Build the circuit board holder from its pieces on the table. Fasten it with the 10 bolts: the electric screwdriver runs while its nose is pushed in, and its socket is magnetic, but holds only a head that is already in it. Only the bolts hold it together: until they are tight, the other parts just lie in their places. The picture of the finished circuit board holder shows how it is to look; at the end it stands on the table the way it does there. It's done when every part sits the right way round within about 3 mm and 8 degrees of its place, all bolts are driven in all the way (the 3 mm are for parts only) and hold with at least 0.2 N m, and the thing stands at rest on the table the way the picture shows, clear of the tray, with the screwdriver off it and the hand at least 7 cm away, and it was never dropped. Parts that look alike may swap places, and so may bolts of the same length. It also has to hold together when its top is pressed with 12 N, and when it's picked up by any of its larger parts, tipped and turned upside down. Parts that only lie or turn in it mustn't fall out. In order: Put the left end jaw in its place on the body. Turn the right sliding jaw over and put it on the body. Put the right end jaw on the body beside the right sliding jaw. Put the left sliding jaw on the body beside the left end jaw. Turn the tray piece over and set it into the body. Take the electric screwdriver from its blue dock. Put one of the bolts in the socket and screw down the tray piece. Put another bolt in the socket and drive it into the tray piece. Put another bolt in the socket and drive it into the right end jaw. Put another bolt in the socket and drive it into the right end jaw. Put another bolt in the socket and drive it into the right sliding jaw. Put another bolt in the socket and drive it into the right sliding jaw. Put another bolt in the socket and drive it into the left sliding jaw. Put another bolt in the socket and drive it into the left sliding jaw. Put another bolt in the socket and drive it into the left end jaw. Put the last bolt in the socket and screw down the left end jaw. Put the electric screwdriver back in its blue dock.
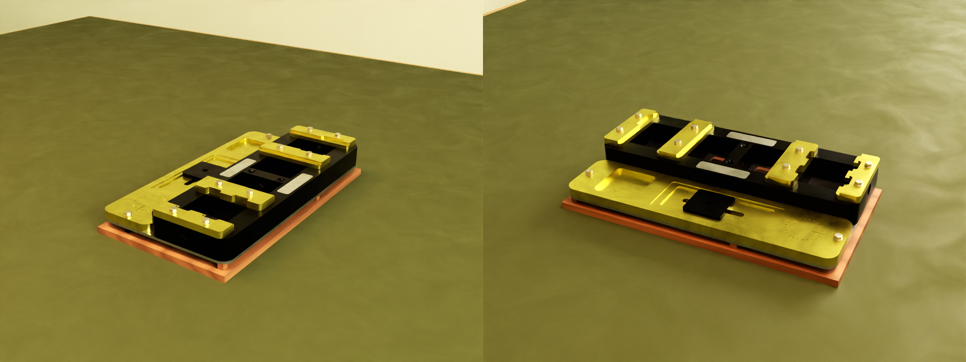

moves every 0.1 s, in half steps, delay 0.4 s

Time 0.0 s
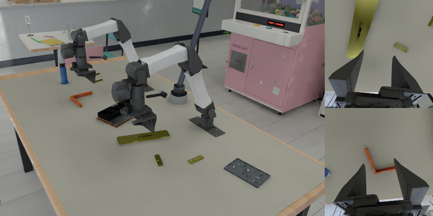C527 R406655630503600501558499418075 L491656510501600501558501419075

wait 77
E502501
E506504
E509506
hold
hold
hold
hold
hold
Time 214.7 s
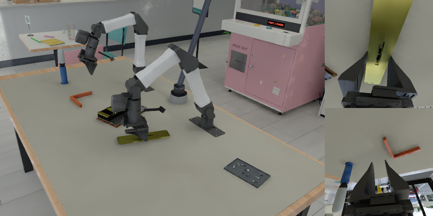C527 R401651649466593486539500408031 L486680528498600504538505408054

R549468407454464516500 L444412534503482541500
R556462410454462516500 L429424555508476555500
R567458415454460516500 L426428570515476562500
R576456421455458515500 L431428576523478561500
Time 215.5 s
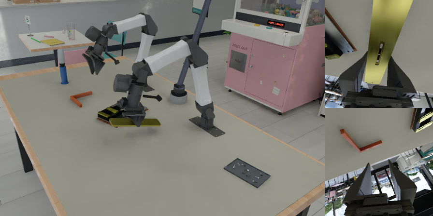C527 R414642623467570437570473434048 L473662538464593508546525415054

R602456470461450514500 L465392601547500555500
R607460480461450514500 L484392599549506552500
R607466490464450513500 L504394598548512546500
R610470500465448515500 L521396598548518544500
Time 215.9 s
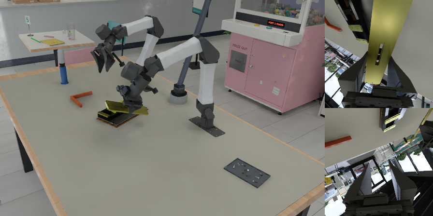C527 R430633612483547413588467465048 L463650554435573521542557429054

R612474508467448516500 L537400600548522539500
R614480519468446517500 L552402596549526535500
R614486527468446517500 L568408590547532531500
R604490530470448518500 L581416582543536526500
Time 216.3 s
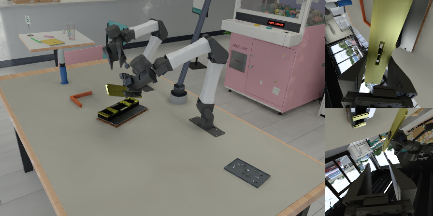C527 R449625608510524403596471502048 L462636571420546540523584451054

R598498528473452518500 L595432577542540520500
R582498512480462515500 L597446567538540515500
R564494486486478510500 L594460554532538510500
R546488469491492506500 L582468541523532509500
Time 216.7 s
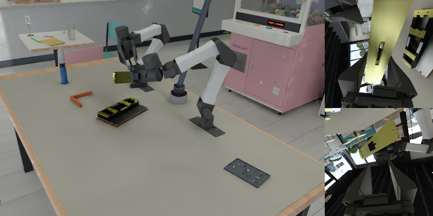C527 R470621612540507409591485539048 L471624587423519561505597477054

R531492470 L562474527514522508500
R519496477497500500500 L542478517509514509500
L523480509506508509500
hold
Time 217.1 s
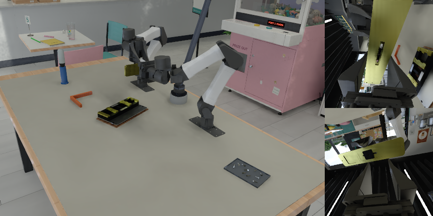C527 R484619612558500418582498558048 L487618599439501579501600499054

hold
L508482503
hold
hold
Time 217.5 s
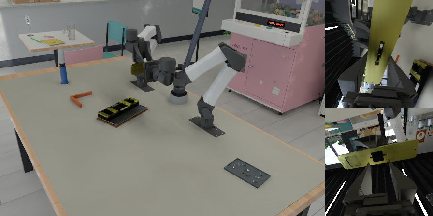C527 R487619609558499418582499558048 L493618601445497583502600504054

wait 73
R501496496499500502500
R504494488
R509492480499500504500
R513488478498500506500
R513488478498502506500
R511488481498502503500
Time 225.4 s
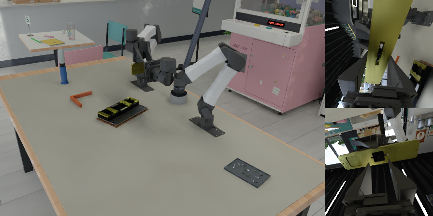C527 R487620608558500418582499558048 L493618601445497584501600504054

R510488483496500502500
R509488484
R509488484
R510486485497500500500
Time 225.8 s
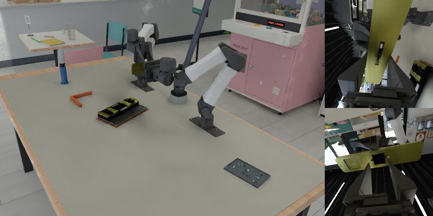C527 R489619605558501418582500558048 L493618601445497584501600504054

R508486486
R504486491
hold
R502486494496500499489
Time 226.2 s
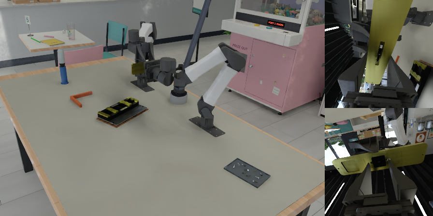C527 R491619603558502419581500558048 L493618601445497584501600504054

hold
hold
hold
R503488495494500501463
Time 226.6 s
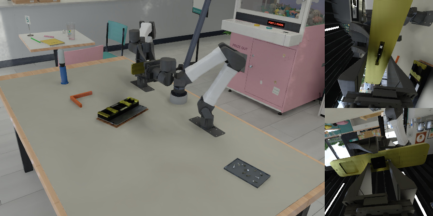C527 R492619602558502419581500558047 L493618601445497584501600504054

hold
hold
hold
hold
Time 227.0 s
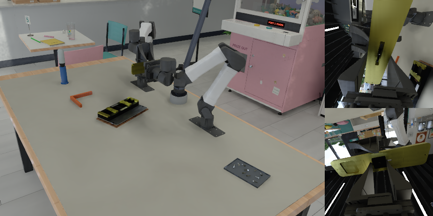C527 R492619602558502419581500558033 L493618601445497584501600504054

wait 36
R501486496 L505482503
R501486498 L502486501501500506500
R500482500492500501500 L500490500499500504500
R500476500489500502500 L502494501500500503500
R501472498 L502496501500500500518
R501472498488500504500
L502498501
hold
hold
hold
hold
hold
hold
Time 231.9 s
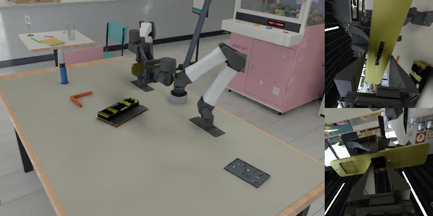C527 R492619602558502419581500558033 L493618601445497584502600504072

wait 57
L502498497
L512504484501500498500
L524508466501500496500
L538508439
R496470502 L540504423501496496500
R487468508 L513502413501484491500
R477468505491502509500 L478500406503470485500
R466474471504510515500 L446500400506460482500
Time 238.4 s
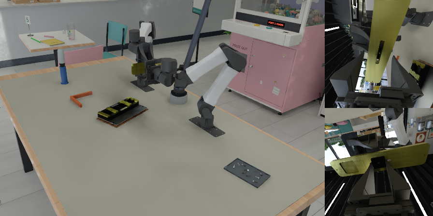C527 R492619602558502419581500558033 L496618597445498583502600504072

R461480433517516522500 L428492395506454482500
R459490402526518526500 L428490390506454482500
R459508395531514532500 L438492390506454482460
R459528402537508538500 L446498386508454481460
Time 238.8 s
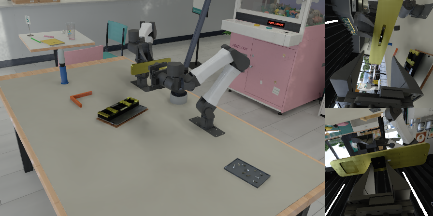C527 R489620603557506418582499557033 L496619580434501575508599506072

R458542414540502541500 L452506385508454481460
R461550431540498541500 L460510381508456479471
R464554443540492541500 L466514378509456477500
R472554453539488542500 L474518378508456479500
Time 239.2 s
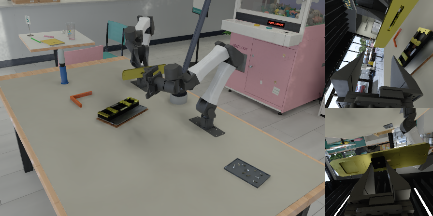C527 R482626587545536418588499548033 L484618561416507553517598514050

R476554461540484541500 L484524378508456479500
R482552470538480539500 L497524380508458479500
R481552479539476538500 L508524378509458477500
R480550486541472536500 L514524380511460478500
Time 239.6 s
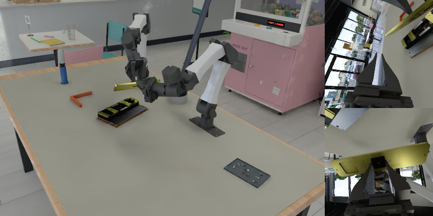C527 R474640578532571437586506550033 L477621539406517529525594525011

R481546492542470535500 L518528381511460478500
R483544496540470533500 L526532384511460478500
R486540500536470528500 L535534388509460477500
R489536502530474524500 L544534389512462476500
